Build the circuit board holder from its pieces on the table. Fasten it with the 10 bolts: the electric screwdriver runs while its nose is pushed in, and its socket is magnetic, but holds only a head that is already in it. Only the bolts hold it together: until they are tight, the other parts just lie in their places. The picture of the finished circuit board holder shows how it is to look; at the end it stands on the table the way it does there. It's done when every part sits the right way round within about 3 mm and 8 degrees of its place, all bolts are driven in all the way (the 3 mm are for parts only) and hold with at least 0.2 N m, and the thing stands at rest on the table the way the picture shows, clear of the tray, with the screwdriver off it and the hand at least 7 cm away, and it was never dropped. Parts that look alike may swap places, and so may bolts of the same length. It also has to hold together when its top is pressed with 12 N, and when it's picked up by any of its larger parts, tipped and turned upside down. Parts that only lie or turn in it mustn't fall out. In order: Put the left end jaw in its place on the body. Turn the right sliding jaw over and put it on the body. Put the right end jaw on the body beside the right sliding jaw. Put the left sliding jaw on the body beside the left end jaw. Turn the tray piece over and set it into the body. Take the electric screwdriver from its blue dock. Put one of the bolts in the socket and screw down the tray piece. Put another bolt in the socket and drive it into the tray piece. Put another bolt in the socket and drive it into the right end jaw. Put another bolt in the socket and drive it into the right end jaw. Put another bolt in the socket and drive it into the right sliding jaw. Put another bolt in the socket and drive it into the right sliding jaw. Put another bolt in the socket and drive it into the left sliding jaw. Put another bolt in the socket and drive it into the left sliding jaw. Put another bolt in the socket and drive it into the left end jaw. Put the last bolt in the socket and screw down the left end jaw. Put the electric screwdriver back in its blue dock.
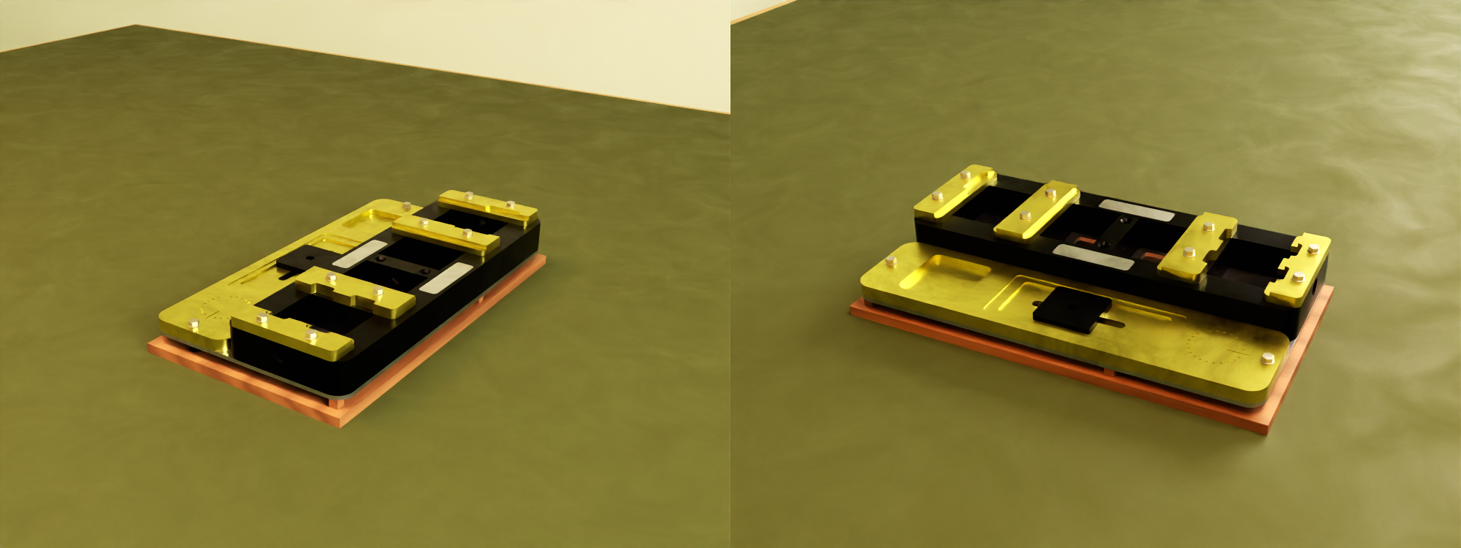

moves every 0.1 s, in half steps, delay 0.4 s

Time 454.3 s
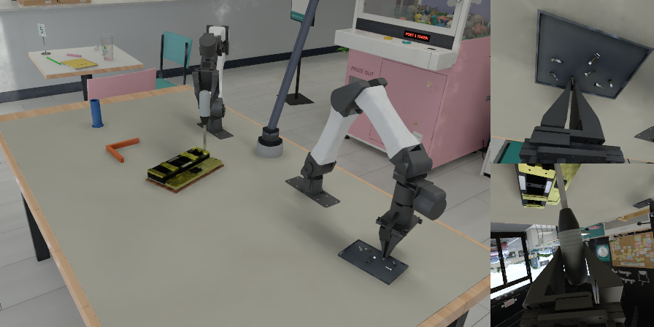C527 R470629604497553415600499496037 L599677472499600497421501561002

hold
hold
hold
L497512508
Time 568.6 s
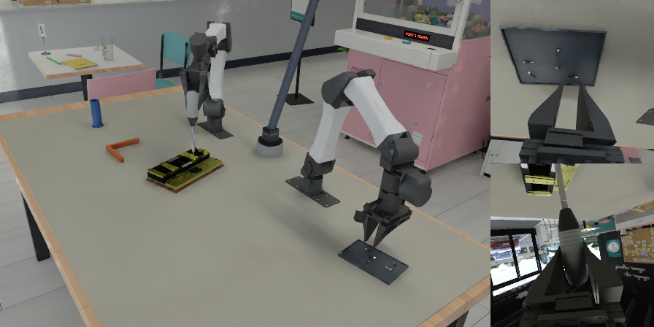C527 R460626593488550414599498485037 L590672479499600497437502577027

hold
hold
hold
hold
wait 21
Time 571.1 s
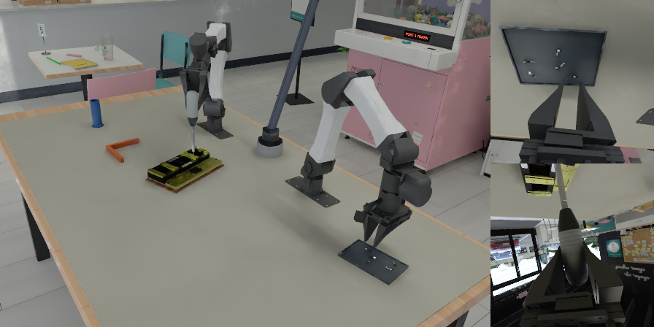C527 R460626593488550414599498485037 L590672479499600497437502577027

hold
hold
hold
hold
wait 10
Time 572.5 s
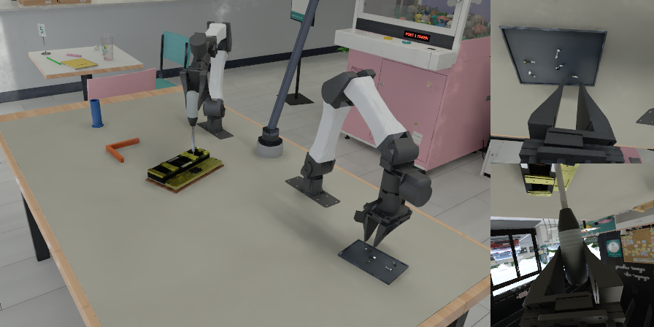C527 R460626593488550414599498485037 L590672479499600497437502577027

hold
hold
hold
hold
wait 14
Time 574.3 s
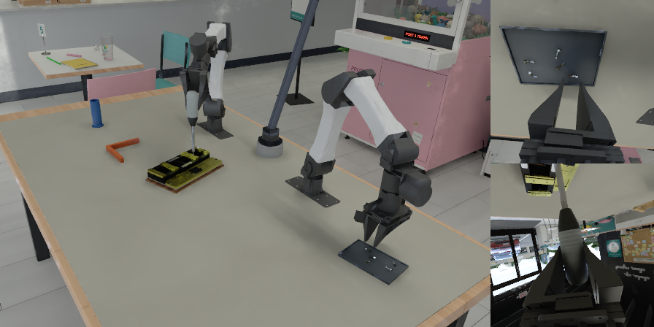C527 R460626593488550414599498485037 L590672479499600497437502577027

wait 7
R496442478475500504500 L501510496500502500500
R496448475478500504500 L491524499500506503500
R494452471 L489534502500508503500
R495456469480500503500 L489534505
R496456470 L490528503
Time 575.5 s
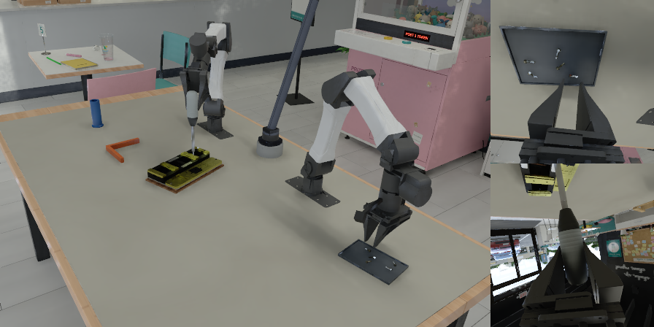C527 R460626593488550414599498485037 L590672478499600496437502578027

L493524503
R494450474 L494522505503502502500
L494520508505502503500
R497452473479500505500 L494516508
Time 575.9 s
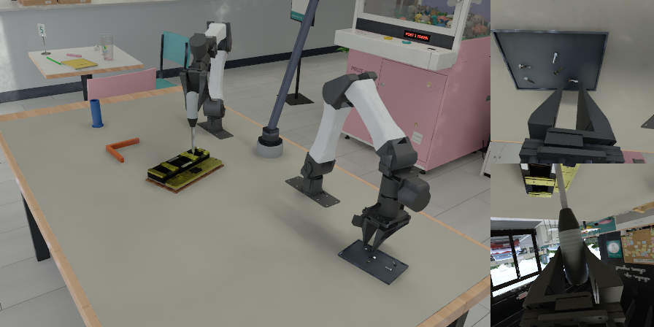C527 R460627593488551415599498485037 L589676478499600496439503579027

R497454473 L493516507506502502496
R494454474480500503500
R494456474 L493516510505502503496
R495456472
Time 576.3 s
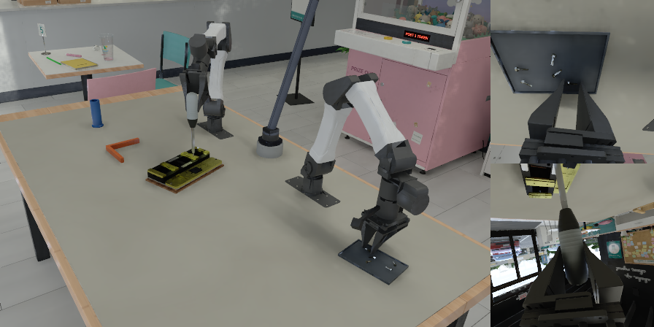C527 R460628593488551415599498485037 L589678479499600496439502579027

R497458473 L493516510506502502496
R497458473480500503500
R494458474 L494516508505500503496
R494458474480500503500
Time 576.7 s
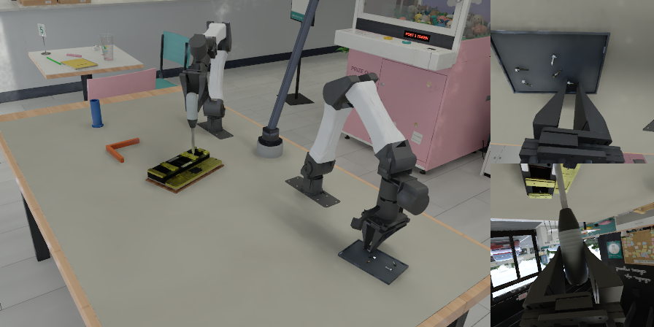C527 R460628593488551415599498485037 L589678478499600496439502579019

hold
L493516510506502502500
hold
hold
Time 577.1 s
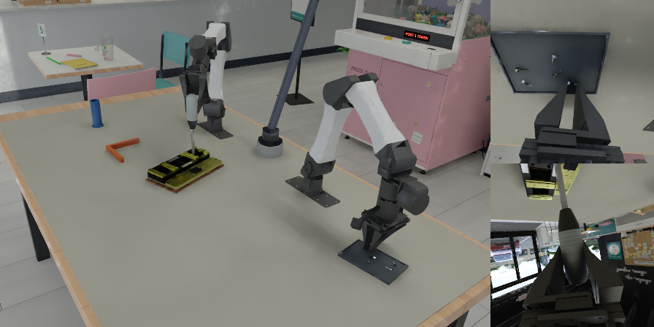C527 R460629592488552415599498485037 L589678478499600496439502579016

L494516508
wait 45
L494514508
R495452472 L496498502502500501500
R495452469478500504500 L496480495500500500500
R496452468 L496470492497502500500
R495452469 L500466490496504499500
R494472488482504502500 L501472488492524497500
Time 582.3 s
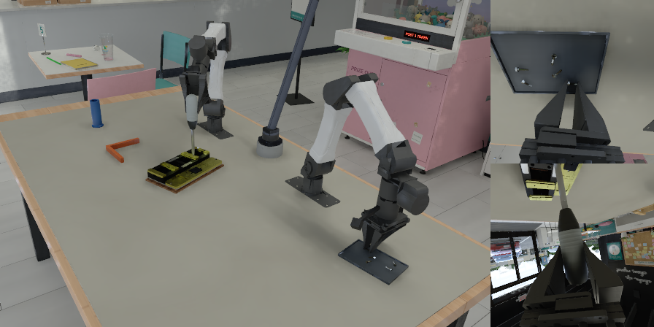C527 R460629592488552416599498485037 L589678478499600496439502579016

R494498508489506502500 L501478488493550495500
R501528523503504500500 L500484493493574495500
R504562532520504497500 L501494496498586496500
R509592550538504495500 L497502500501594496500
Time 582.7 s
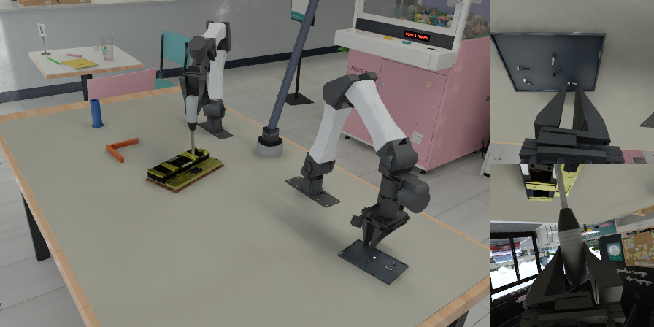C527 R460630592488553416599498485037 L589675478498600497443502582016

R513618571550502491500 L496504499501600496500
R514624576553500491500 L497502500501604496500
R513622578 L498500499501602496500
R512620577 L498500499501600496500
